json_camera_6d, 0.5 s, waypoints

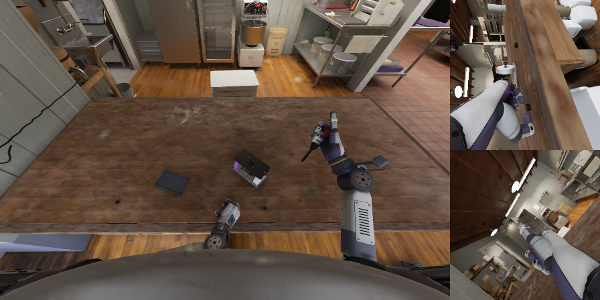R 293 -81 527, -87 -48 11, 47 -78 41, 0, tips 68 94 80, 22 40 75, 5 33 61, -12 30 58, -27 40 69. L -3 254 678, -36 -15 92, -87 42 -27, 12, tips 17 -28 106, 17 -67 108, 7 -43 74, -10 -40 66, -21 -39 59. Base. Head 0 52. Camera 699, 0 -61 -79
{"right": {"position": [0.293, -0.081, 0.527], "rotation": [0.112, -0.408, -0.906, 0.474, -0.779, 0.409], "gripper": 0.000, "thumb": [0.068, 0.094, 0.080], "index": [0.022, 0.040, 0.075], "middle": [0.005, 0.033, 0.061], "ring": [-0.012, 0.030, 0.058], "little": [-0.027, 0.040, 0.069]}, "left": {"position": [-0.003, 0.254, 0.678], "rotation": [0.346, 0.896, 0.280, -0.867, 0.419, -0.270], "gripper": 0.012, "thumb": [0.017, -0.028, 0.106], "index": [0.017, -0.067, 0.108], "middle": [0.007, -0.043, 0.074], "ring": [-0.010, -0.040, 0.066], "little": [-0.021, -0.039, 0.059]}, "base": [0.000, 0.000, 0.000], "head": [-0.001, 0.909]}

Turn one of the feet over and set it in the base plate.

{"right": {"position": [0.293, -0.081, 0.527], "rotation": [0.108, -0.409, -0.906, 0.474, -0.780, 0.409], "gripper": 0.000, "thumb": [0.065, 0.096, 0.080], "index": [0.022, 0.041, 0.072], "middle": [0.005, 0.034, 0.058], "ring": [-0.012, 0.032, 0.055], "little": [-0.028, 0.041, 0.069]}, "left": {"position": [-0.004, 0.261, 0.686], "rotation": [0.346, 0.895, 0.280, -0.866, 0.420, -0.271], "gripper": 0.012, "thumb": [0.018, -0.029, 0.106], "index": [0.017, -0.065, 0.107], "middle": [0.007, -0.043, 0.074], "ring": [-0.010, -0.040, 0.066], "little": [-0.021, -0.039, 0.059]}, "base": [0.000, 0.000, 0.000], "head": [-0.002, 0.908]}
